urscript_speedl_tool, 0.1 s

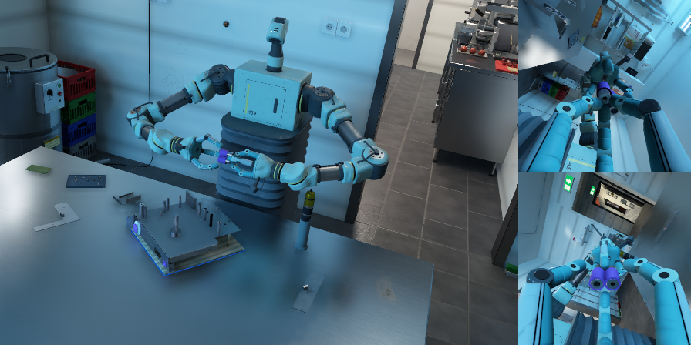R -52 752 1567, 90 -7 -42, 11 99 7, 62, tips 0 -39 147, 34 19 147, -33 20 147. L -6 758 1560, -94 0 35, -30 -49 -82, 3, tips 0 15 146, 6 -8 144, -3 -2 141. Base. Camera 1025, 5 46 89, 99 -11 0

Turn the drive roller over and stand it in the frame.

speedl(in_tool([0.000, 0.000, 0.000, 0.00, 0.00, 0.00]), a=5) # right
rq_move(143) # right
set_thumb([0.000, 0.000, 0.000]) # right
set_index([0.000, 0.000, 0.000]) # right
set_middle([0.000, 0.000, 0.000]) # right
speedl(in_tool([0.000, 0.000, 0.000, 0.00, 0.00, 0.00]), a=5) # left
rq_move(254) # left
set_thumb([0.000, 0.000, 0.000]) # left
set_index([0.000, 0.000, 0.000]) # left
set_middle([0.000, 0.000, 0.000]) # left
set_base([0.000, 0.000, 0.00])
